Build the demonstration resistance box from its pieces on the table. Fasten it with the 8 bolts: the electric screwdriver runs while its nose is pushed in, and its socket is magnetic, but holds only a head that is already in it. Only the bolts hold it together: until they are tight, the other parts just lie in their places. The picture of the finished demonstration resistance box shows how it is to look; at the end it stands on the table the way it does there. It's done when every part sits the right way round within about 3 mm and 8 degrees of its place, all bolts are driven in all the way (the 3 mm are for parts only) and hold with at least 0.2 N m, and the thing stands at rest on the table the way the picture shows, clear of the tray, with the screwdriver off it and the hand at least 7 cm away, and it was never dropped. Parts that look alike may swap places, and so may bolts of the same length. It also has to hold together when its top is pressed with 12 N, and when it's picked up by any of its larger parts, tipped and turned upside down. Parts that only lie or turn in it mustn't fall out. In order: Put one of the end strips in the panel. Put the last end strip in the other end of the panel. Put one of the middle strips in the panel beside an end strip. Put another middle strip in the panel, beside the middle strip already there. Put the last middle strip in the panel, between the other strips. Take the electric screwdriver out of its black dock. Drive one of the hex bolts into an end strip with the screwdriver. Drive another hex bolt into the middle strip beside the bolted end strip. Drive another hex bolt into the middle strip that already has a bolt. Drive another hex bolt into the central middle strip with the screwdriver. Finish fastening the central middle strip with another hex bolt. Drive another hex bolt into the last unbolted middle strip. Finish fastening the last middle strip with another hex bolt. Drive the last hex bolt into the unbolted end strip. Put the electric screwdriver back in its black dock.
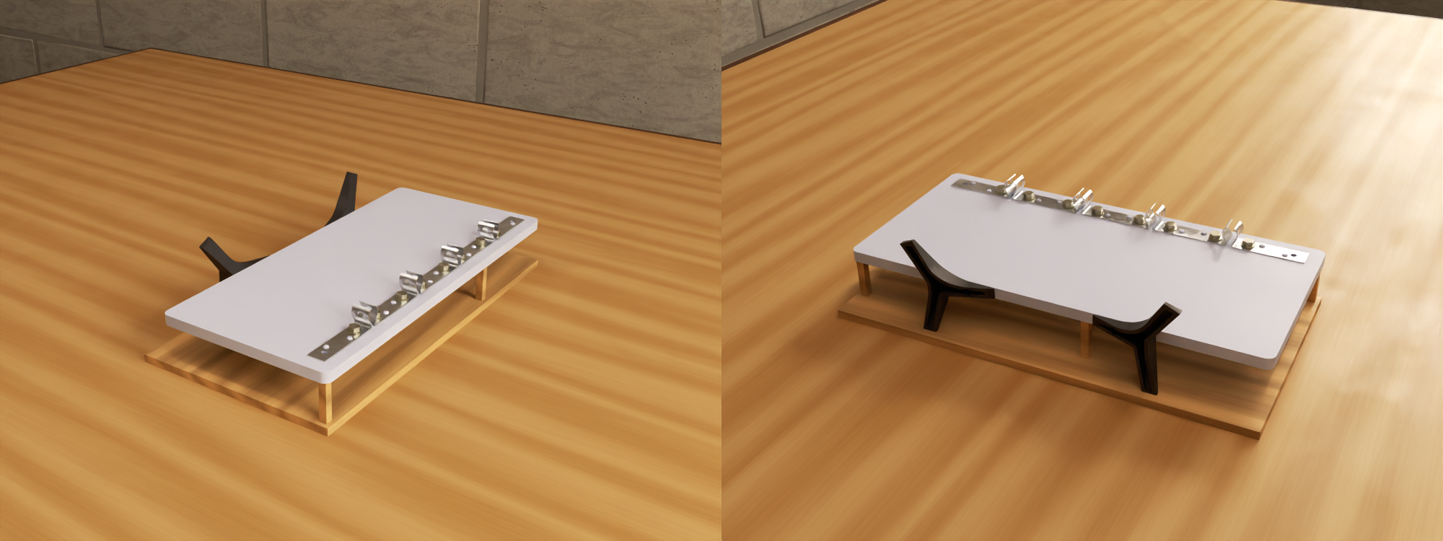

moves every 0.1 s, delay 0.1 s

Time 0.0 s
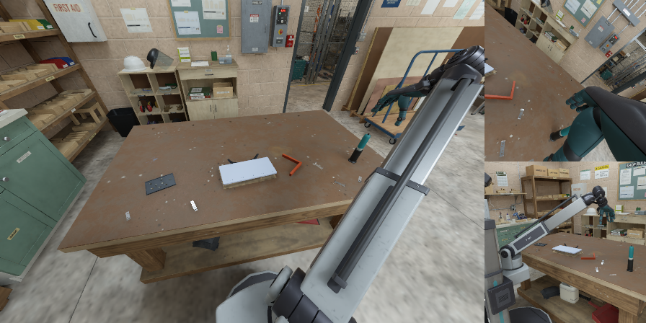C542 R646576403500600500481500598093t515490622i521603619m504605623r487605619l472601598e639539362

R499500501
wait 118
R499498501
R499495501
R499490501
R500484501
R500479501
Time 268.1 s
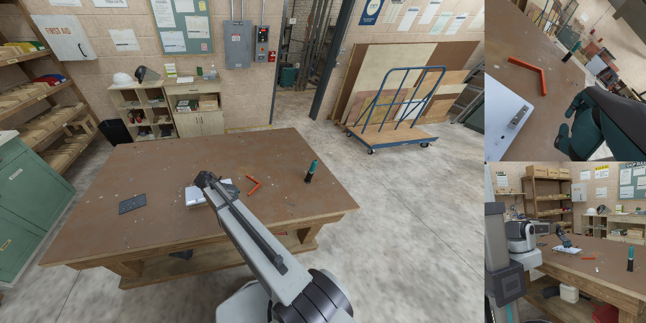C542 R487695390510599497599490511000t517534604i519562604m507536587r491531578l482532571e468643364

R554503508501513501500
R554504506501513501500
R554504504501513501500
R553504501501513501500
R553504499501514501500
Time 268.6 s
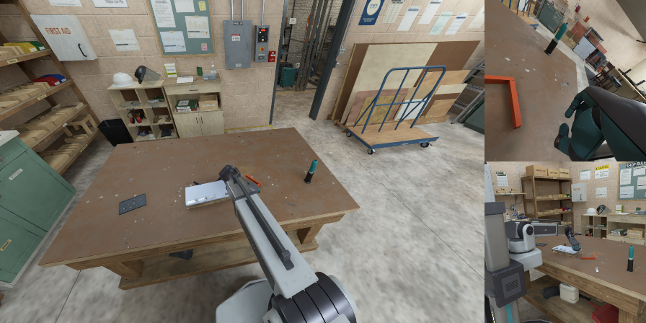C542 R516697393506600497599493487000t517534604i519562604m507536587r491531578l482532571e493644371

R554503497501514501500
R554503495501513501500
R553504492501513501500
R552504489501514501500
R552503486501514501500
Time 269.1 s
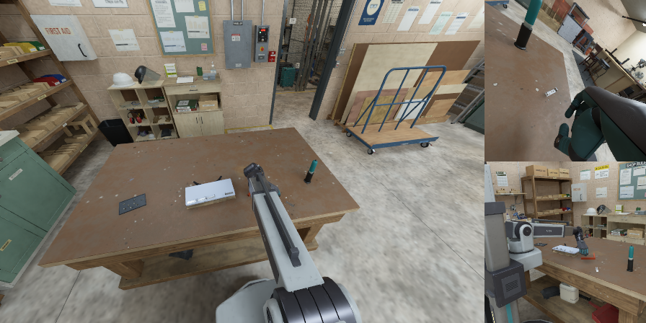C542 R541699389502600498594497465000t517534604i519562604m507536587r491531578l482532571e519645373

R550503485501513501500
R545503485501512500500
R536503487501511500500
R525502491501508500500
R515501495500504500500
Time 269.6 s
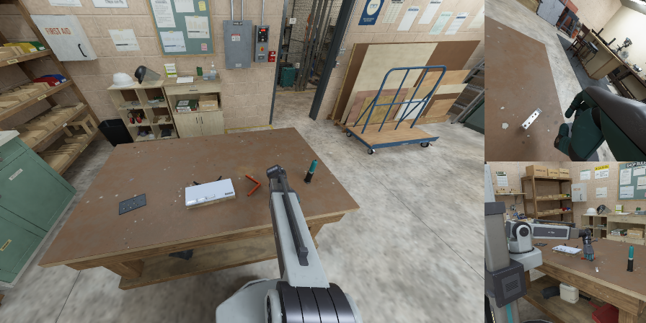C542 R564700382500600500583500445000t517534604i519562604m507536587r491531578l482532571e538645370

hold
R501500500
R500500501500500499500
hold
hold
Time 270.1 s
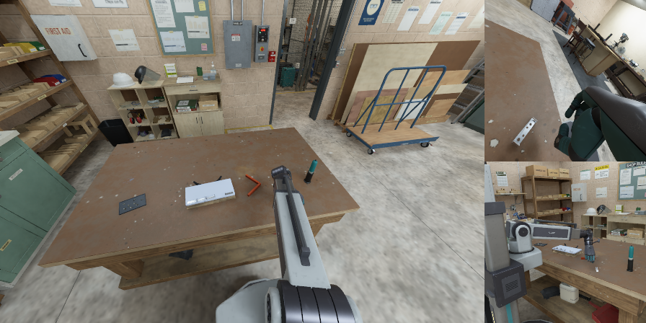C542 R567700381500600500582500443000t517534604i519562604m507536587r491531578l482532571e540645369

hold
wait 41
R501502502
R502505504500501500500
R505509508
R509514512500502500500
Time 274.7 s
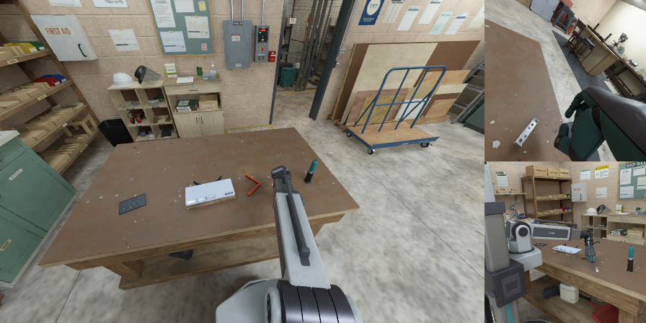C542 R568703383500600500581500442000t517534604i519562604m507536587r491531578l482532571e541647371

R511518515500502500500
R511519515500502500500
R510516513500502500500
R507511509
R503506505500501500500
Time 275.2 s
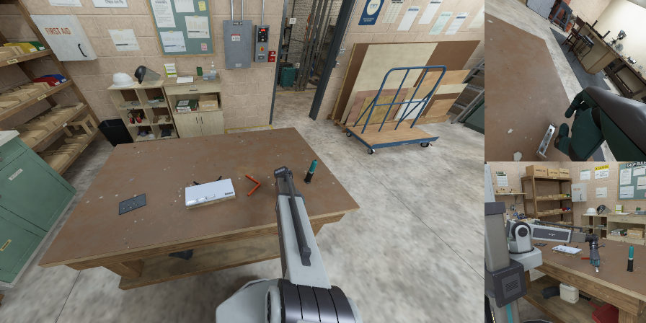C542 R573711389500600500579500439000t517534604i519562604m507536587r491531578l482532571e545655379

R501502502
hold
hold
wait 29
R500502500
R500505500
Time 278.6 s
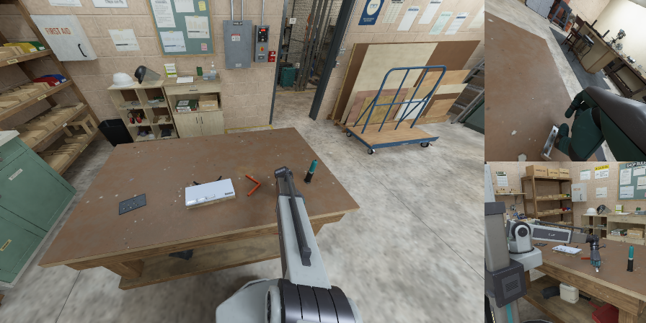C542 R573712389500600500579500439000t517534604i519562604m507536587r491531578l482532571e546655380

R500509501
R500512501
R500513500
R500513500
R500511501
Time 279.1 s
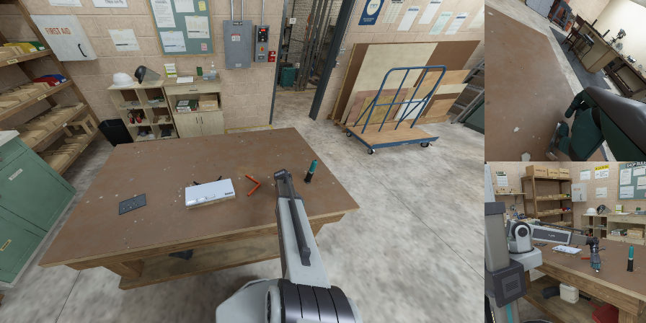C542 R573718389500600500579500439000t517534604i519562604m507536587r491531578l482532571e546660380

R500508501
hold
R500502500
Rt500501500i500499500
Rt500504500i500496499
Rt500505500
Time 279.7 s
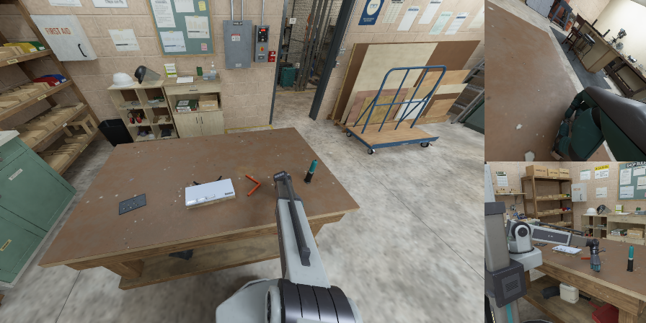C542 R573720389500600500579500439000t517535604i519561604m507536587r491531578l482532571e546662380

Ri500496499
Ri500496499
Rt500501500i500496499
Rt500501500i500496499
Rt500502500
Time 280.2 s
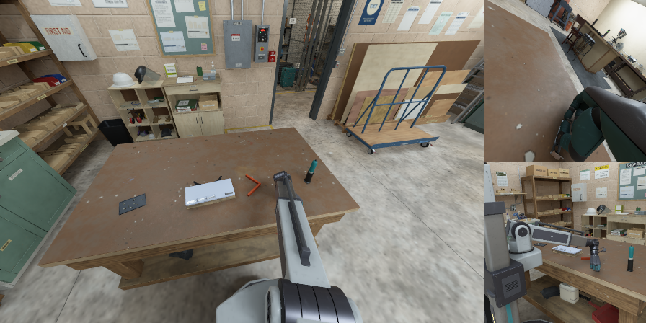C542 R573720389500600500579500439000t517540604i519555603m507536587r491531578l482532571e546662380

Rt500503500i500501500
Rt500499500i500499500
Rt501501498i501497498m500499498r500499498l501500498
R500500501t501501498i501495498m500498496r500499496l501499496
R500499501t501503498m500498496
R499497501m500498496r500499496l501499496
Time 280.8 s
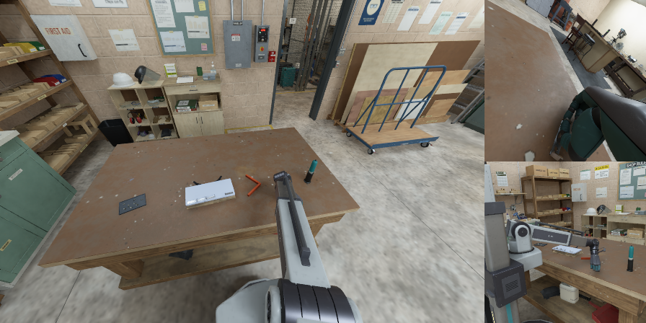C542 R573720389500600500579500439000t518540603i520553602m507535584r491530575l483532568e546662380

R499495500m500498496r500499496l501499496
R500492500t500504498m500499496r500499496
R500489500m500499496r500499496l501499496
R500488501m500499496r500499496
R500489501m500499496r500499496l501500497
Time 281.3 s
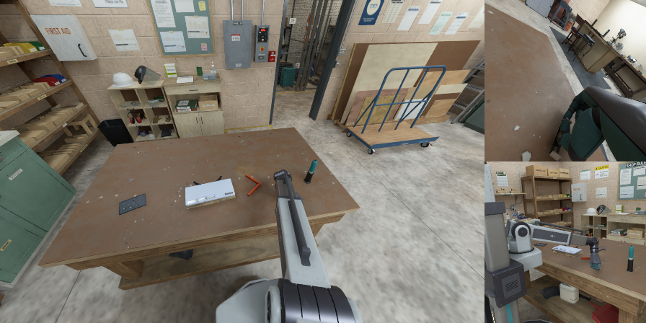C542 R573716389500600500579500439000t517540603i520553602m507533578r491529570l484530562e545658380

R500492501m500500497r500500496
R501495501m500500498l500501499
Rm500501498l500501499
Rt501503499m500501498r500501498
R500500500r500501498
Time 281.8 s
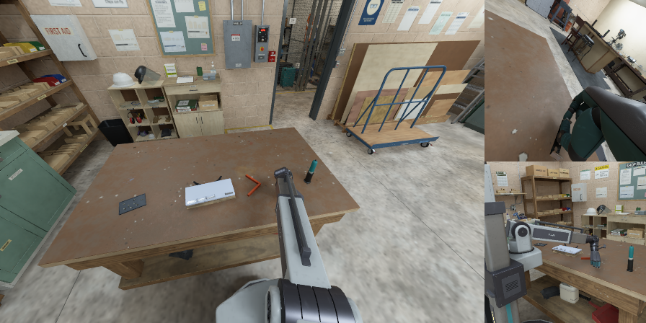C542 R573713389500600500579500439000t517540603i520553602m507533573r492529566l483531559e546656380

Rm500500499
hold
hold
hold
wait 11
Ri500497498
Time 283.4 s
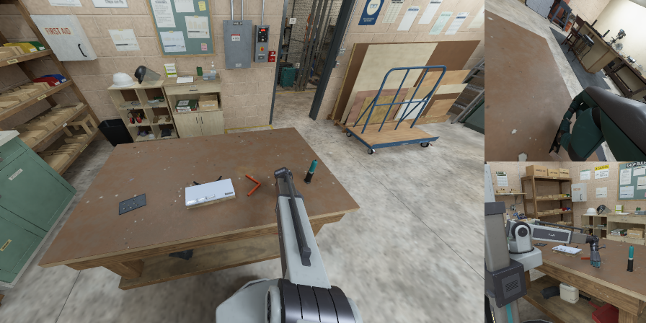C542 R573713389500600500579500439000t518540603i520553602m507533572r492530566l483531559e546656380

hold
hold
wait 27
Rt500504498
hold
hold
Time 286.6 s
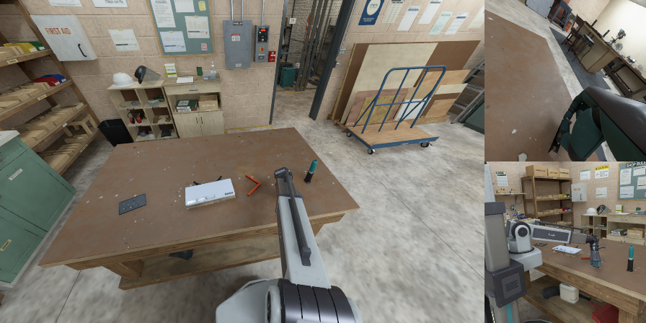C542 R573713389500600500579500439000t518540603i520553602m507533572r492530566l483531559e546656380

hold
Rt500503499
hold
hold
Ri501496497
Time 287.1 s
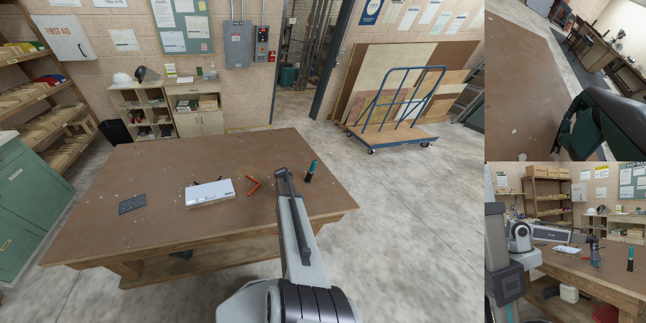C542 R573713389500600500579500439000t517541603i520553602m507533572r492530566l483531559e546656380

R499497502
R497493503500499500500
R489488506499496499500i501497498
R480484511499494499500t501503498
R469483516498491498500
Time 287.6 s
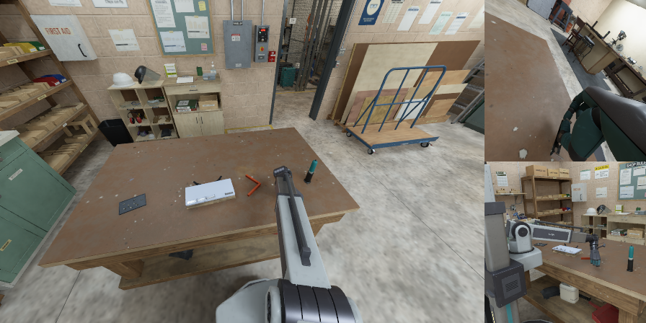C542 R568708392501600499582499443000t517541604i521552602m507533572r492530566l483531559e541652381

R460484519497488497500
R455486520497486497500
R452489519498486497500
R451491517498486497500
R449492515498486497500
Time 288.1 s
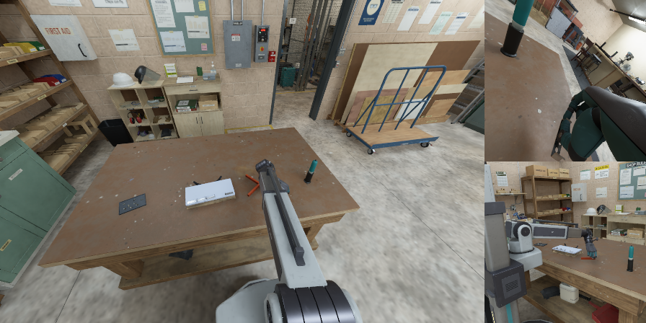C542 R545700401508600495593491465000t517541603i521552602m507533572r492530566l483531559e516648386

R449492513498486497500i500497498
R448493511498486497500
R448495510498487497500
R448497508498487497500
R448498505498487497500
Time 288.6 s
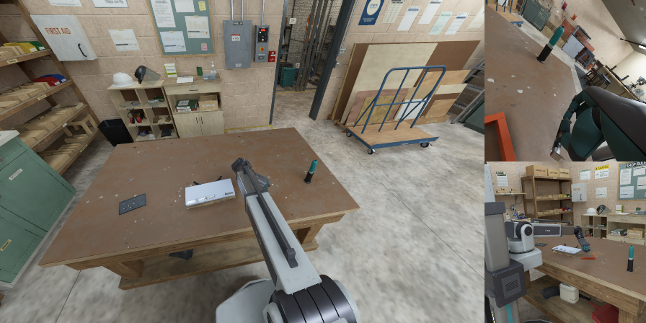C542 R519697407516599495598484487000t517541603i520552602m507533572r492530566l483531559e489648386

R447499502499487497500
R447500500499487496500
R447501498499488496500
R448502496499488497500
R449503494499488497500
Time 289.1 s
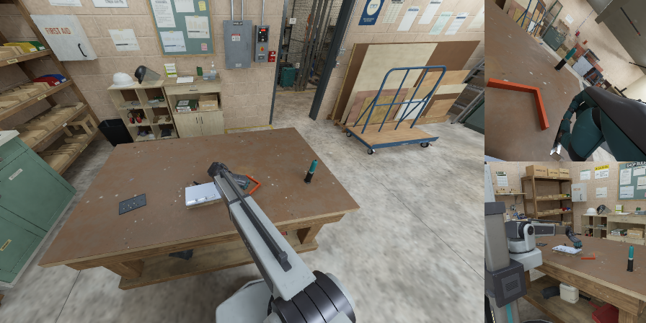C542 R491697407525597497596476511000t517541603i520552602m507533572r492530566l483531559e462650379

R452504494499489497500
R457505493499490498500
R468504494499492499500
R480503496500495499500
R490502499
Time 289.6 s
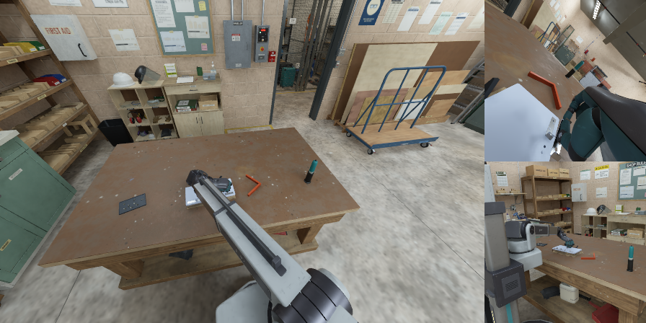C542 R469699403530595500591471528000t517541603i520552602m507533572r492530566l483531559e444654372

R497501500500499500500
hold
hold
hold
hold
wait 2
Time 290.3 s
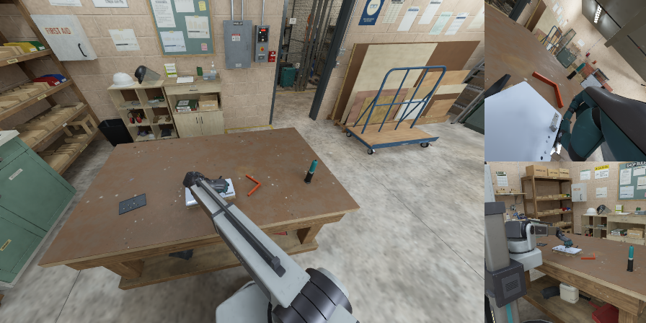C542 R467699403530595501591471530000t517541603i520552602m507533572r492530566l483531559e443654372

hold
hold
hold
hold
hold
Rt501503498
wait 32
Ri500498499
hold
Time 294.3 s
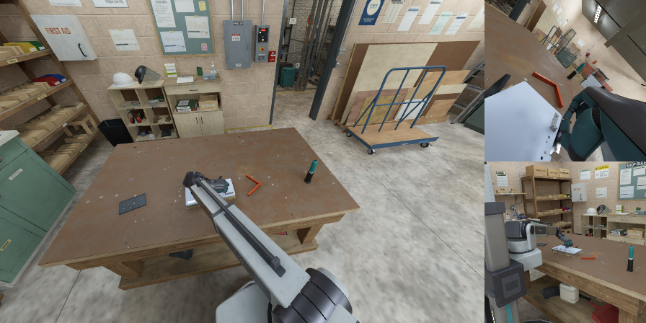C542 R467699403530595501591471530000t518541603i520552602m507533572r492530566l483531559e443654372

hold
hold
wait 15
R501501501500501501500
R501503501501501501500
R501505501502502501500
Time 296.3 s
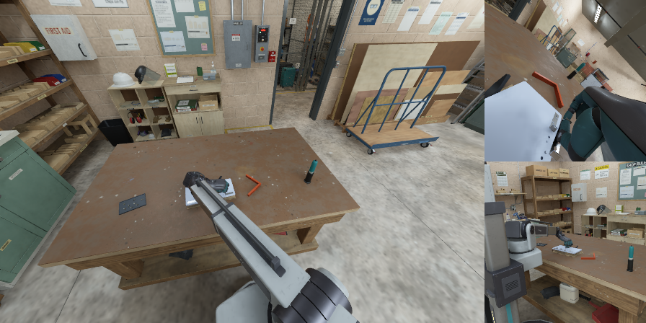C542 R467699403530595501591471529000t518541603i520552602m507533572r492530566l483531559e443654372

R500507500502502500500
R500509500502502500500
R500510500
R501509501
R501506501
